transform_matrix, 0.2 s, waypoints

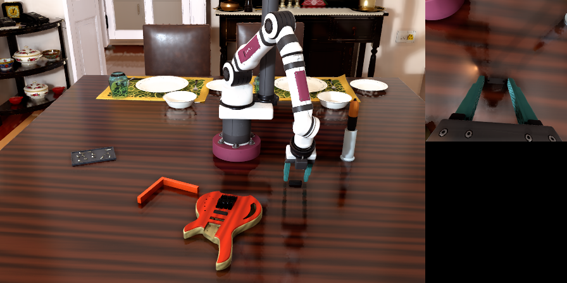R 228 184 787, -44 0 -90, 0 100 0, 49. Camera 1430 4 1467, -90 -6 -42, -6 100 -1
matrix: -0.896 0.003 -0.445 0.228 0.003 1.000 0.002 0.184 0.445 0.000 -0.896 0.787; gripper: 0.049

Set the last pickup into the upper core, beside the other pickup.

matrix: -0.954 -0.002 -0.298 0.227 -0.004 1.000 0.004 0.184 0.298 0.005 -0.954 0.787
